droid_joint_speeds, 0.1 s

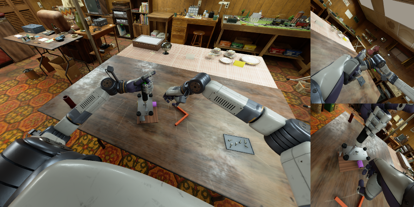R joints 72 16 -79 88 76 -58 -6, 532 97 172, 1 0 -100, 26 96 0, 7, tips 17 31 107, 18 63 107, 6 43 74, -10 40 66, -21 39 59. L joints 8 49 -6 111 128 -50 19, 466 172 312, -26 -96 -4, -96 26 -4, 0, tips 65 -95 79, 22 -35 63, 5 -33 65, -11 -31 65, -28 -42 73. Torso joints 702. Base. Head 22 49. Camera 121 28 650, 60 24 -76, 37 -93 0

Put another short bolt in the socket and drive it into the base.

[0.00, 0.00, 0.00, 0.00, 0.00, 0.00, 0.00, 0.92, 0.000, 0.000, 0.000, 0.000, 0.000, 0.000, 0.000, 0.000, 0.000, 0.000, 0.000, 0.000, 0.000, 0.000, 0.000, 0.00, 0.00, 0.00, 0.00, 0.00, 0.00, 0.00, 1.00, 0.000, 0.000, 0.000, 0.000, 0.000, 0.000, 0.000, 0.000, 0.000, 0.000, 0.000, 0.000, 0.000, 0.000, 0.000, 0.000, 0.000, 0.000, 0.00, 0.00, 0.00]
